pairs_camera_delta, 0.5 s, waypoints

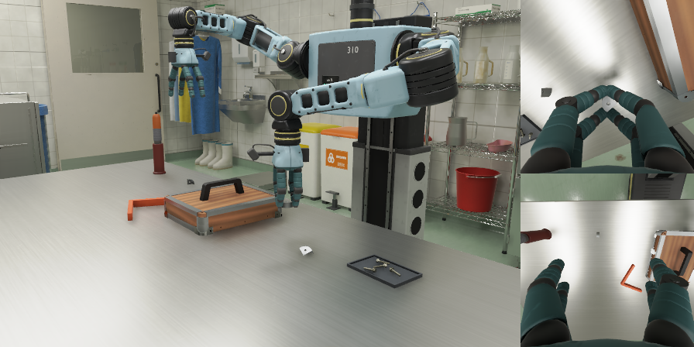R -231 -252 1420, 1 98 22, 63 16 -76, 112, tips 19 -66 131, 19 66 131, -19 66 131, -19 -66 131. L 62 63 1055, 1 98 22, -11 -21 97, 0, tips 19 4 131, 19 -6 131, -19 -6 131, -19 5 131. Base. Camera 366, -1 -98 -22

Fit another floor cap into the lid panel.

R: position x=+0 y=+0 z=+0 | L: position x=-93 y=-22 z=-138 rotation rx=-0.1 ry=+15.5 rz=+3.8 thumb thumb_x=+0 thumb_y=-1 thumb_z=-1 index index_x=+0 index_y=+3 index_z=-1 middle middle_x=+0 middle_y=+1 middle_z=-1 ring ring_x=+0 ring_y=-1 ring_z=-1 | base forward=+0 left=+0 turn_left=+0.0
